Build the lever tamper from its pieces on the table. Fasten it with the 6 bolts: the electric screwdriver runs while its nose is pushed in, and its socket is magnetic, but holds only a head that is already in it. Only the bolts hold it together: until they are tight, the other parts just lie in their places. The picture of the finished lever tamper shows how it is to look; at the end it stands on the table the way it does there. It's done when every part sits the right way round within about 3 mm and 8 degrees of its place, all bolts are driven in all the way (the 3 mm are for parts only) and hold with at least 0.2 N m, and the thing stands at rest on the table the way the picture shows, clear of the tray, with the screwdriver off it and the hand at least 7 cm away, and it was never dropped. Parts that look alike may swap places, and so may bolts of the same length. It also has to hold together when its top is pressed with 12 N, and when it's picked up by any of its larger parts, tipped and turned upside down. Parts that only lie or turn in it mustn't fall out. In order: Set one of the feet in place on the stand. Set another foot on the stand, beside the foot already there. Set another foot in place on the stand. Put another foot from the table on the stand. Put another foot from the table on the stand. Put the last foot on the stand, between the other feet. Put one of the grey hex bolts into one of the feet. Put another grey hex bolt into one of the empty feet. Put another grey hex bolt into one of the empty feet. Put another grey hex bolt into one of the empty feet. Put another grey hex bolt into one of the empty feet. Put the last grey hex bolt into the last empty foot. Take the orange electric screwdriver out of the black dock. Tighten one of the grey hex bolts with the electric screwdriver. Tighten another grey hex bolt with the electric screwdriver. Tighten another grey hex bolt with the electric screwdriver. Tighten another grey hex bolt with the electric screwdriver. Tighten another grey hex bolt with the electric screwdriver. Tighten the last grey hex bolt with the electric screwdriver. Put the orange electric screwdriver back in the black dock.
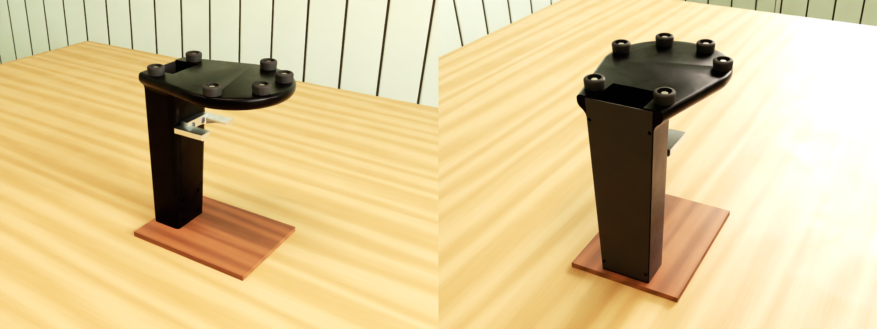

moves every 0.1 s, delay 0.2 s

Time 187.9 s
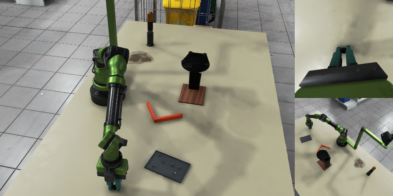C537 R475723414500600500599500484018e477632484

R505483505
R512480513
R520478522
R524476527501500500500
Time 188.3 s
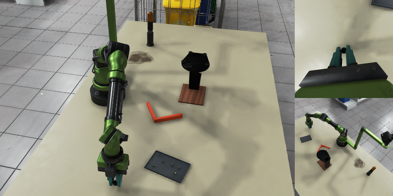C537 R477717417500600500599500484018e478627488

R526476529
R526476530
R525476532
R525476534
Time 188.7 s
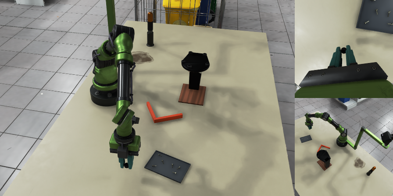C537 R488706430500600500599500484018e482616500

R526476535
R527477534
R527477534
R528478534501499500500
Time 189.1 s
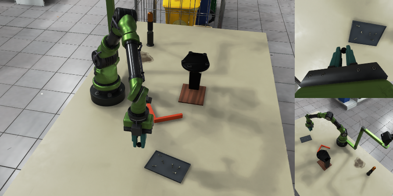C537 R499696445500600500599500484018e483606514

R528480534
R528481535
R527482537
R527482538
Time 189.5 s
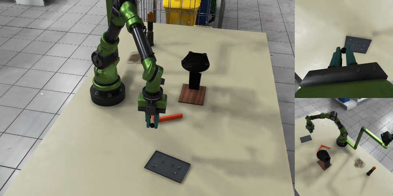C537 R511686460500600500599500485018e481601526

R528482539
R529482539
R529482539
R527482539
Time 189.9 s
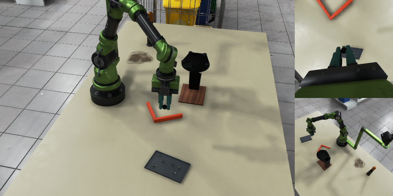C537 R523679477500600500599500485018e477597535

R525483538
R524485538
R526487538
R529490538
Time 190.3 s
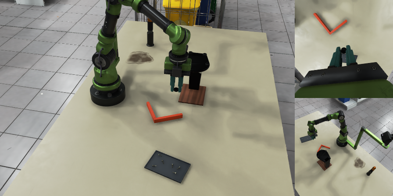C537 R534671494500600500599500485018e474595541

R530492538
R528494540
R526495541
R525498540
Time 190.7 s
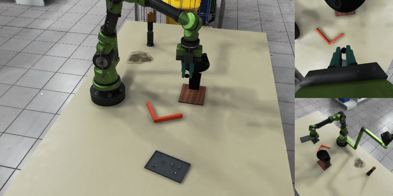C537 R546667511500600500599501484018e477596544

R524502538
R521505532
R517505525
R512505516
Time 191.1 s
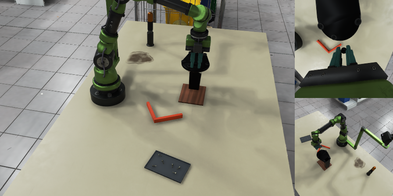C537 R556668528499600500599501484018e482597547

R507505508
R503503504500500500500
R501501501
hold
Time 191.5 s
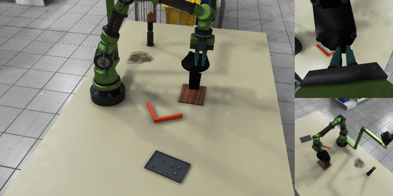C537 R560670533499600500599501484018e485598548

hold
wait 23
R500501500
hold
R501503500
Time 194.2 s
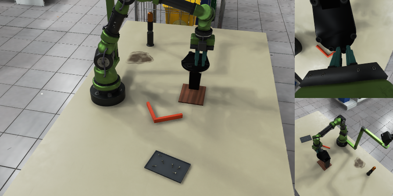C537 R560670532500600500599500484018e485598548

R501505500
R500507501
R500507501
R501507500
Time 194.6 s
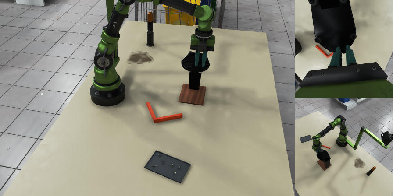C537 R560671532500600500599500484018e485598548

R500505499
R499504499
hold
R500501500500500500509
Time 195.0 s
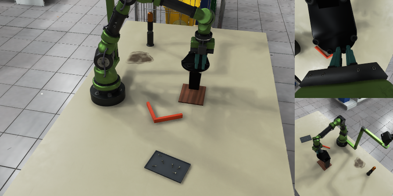C537 R560674533500600500599501484018e486599548

hold
hold
hold
hold
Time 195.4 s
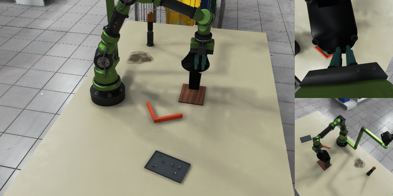C537 R560674532500600500599501484027e486599548

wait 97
R500499500
R500496499
R499492498
R498488496
R495487487
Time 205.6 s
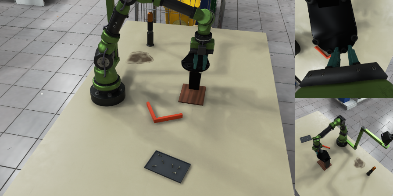C537 R560673532500600500599501484027e485598548

R492489475500500500503
R489496466
R487503461500500500497
R486508458
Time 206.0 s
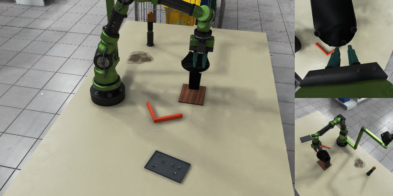C537 R557668524500600500599500485027e484598546

R486512457499500500497
R485514457
R485515459
R485517460
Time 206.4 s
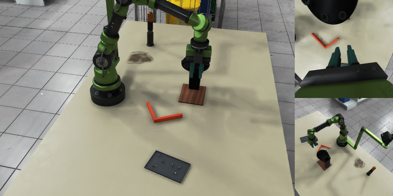C537 R551672506500600500599500484024e484598541

R486520461500500500497
R486521462
R487522462
R486522462
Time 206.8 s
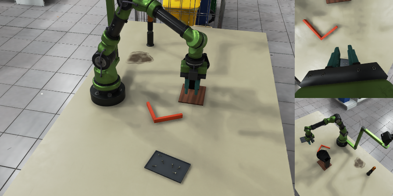C537 R545680489500600500599500485026e488601534

R485522462499499500500
R486523463
R488524465
R489526466500499500503
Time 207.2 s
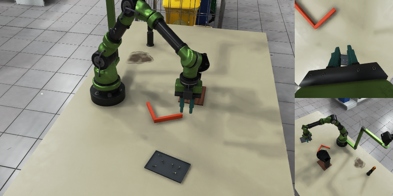C537 R539690472500600500599500485024e492606526

R490527467
R487529469
R485530470499499500500
R486528473499499500497
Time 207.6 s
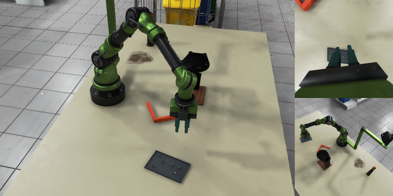C537 R535702457499600500599501486026e496613515

R489526477500499500500
R492522481500498500500
R494517485
R496512490
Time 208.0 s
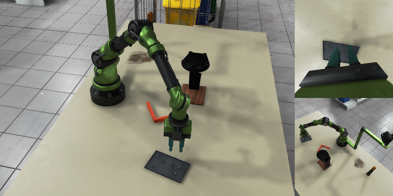C537 R529714446499600500599501488025e498621506

R498508493
hold
R500501499
R500500500500500499503
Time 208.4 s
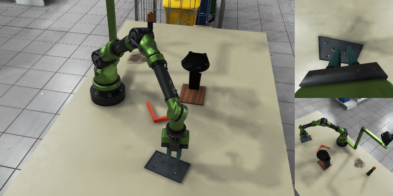C537 R528719442499600500599501489024e498624503

hold
R500499500500500500500
hold
R500500500500500500497
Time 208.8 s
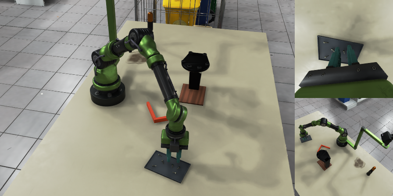C537 R528719442500600500599500489027e498624503

hold
hold
hold
hold
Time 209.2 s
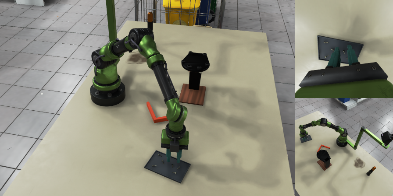C537 R528719442500600500599500489024e498624503

hold
hold
R500500500500500500503
hold
hold
R500500500500500500497
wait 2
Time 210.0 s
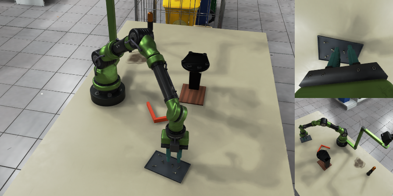C537 R528719442500600500599500489027e498624503

R500500500500500500497
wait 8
R500500500500500500503
R500501499
R499503499500500500497
R499505500
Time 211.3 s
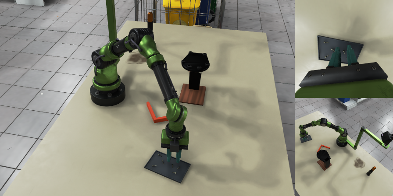C537 R528719442500600500599500489022e498624503

R499506501
R498507500500500500497
R498507500500500500497
R500505500500500500497
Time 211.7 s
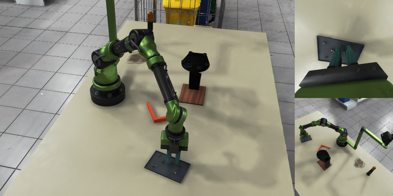C537 R527721442500600500599500489018e498625502

R501503500500500500497
R500501500
hold
R500500500
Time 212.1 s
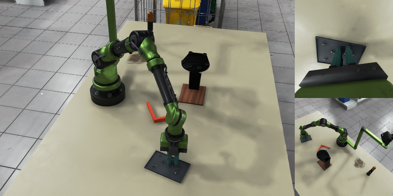C537 R527723442500600500599500489013e498626502

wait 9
R500500500500500500495
hold
R500500500500500500495
hold
R500500500500500500497
hold
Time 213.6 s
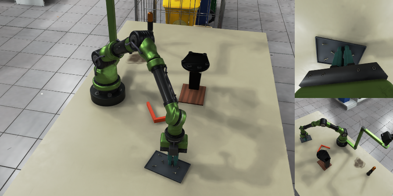C537 R527723442500600500599500489007e498626502

hold
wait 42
R500498500
R500494501
R500489503501500500500
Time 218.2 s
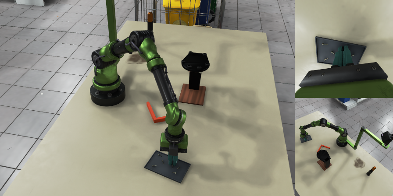C537 R527723442500600500599500489006e498626502

R500484507503500500500
R502480517507501499500
R505477528511502498500
R506474535514502498500
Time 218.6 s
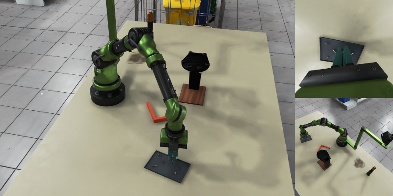C537 R527716446501600505599500488006e497622504

R507471538516502498500
R508469540517502498500
R508468542517502498500
R508468541517501497500
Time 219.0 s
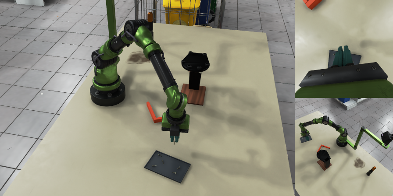C537 R530704462504596527599500485006e493616508

R508469541517501497500
R507470540518501497500
R508471540518500497500
R508472539518500497500
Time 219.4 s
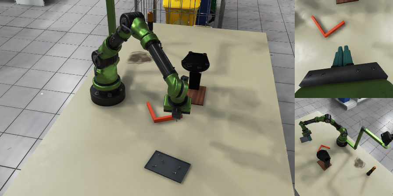C537 R533690480508586550599500484006e489611511

R507473540518500497500
R507474539518500497500
R507475538518500497500
R507476539518500497500
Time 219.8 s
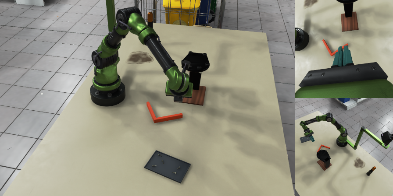C537 R536678497512570571599500484006e486608514

R508478540519499497500
R509480541519499497500
R510481541518500496500
R512483541517500496500
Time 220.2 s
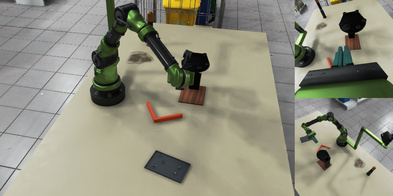C537 R539668514514547587599501484006e485606516

R514486540517500497500
R515492535515500498500
R515498528511501498500
R512504518507501499500
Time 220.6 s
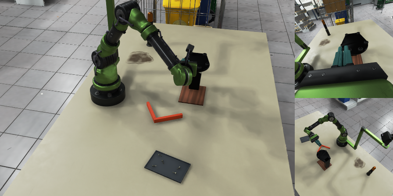C537 R545663531515524596599500484006e487606518

R509508509
R506507503
R504504500
hold
